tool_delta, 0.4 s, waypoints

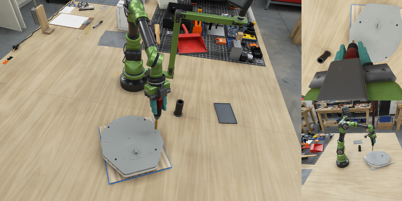R 66 677 636, 13 97 -22, -85 0 -53, 35. Camera 896, 3 70 71, 100 -5 0

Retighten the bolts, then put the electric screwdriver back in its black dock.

R502499500500500500492
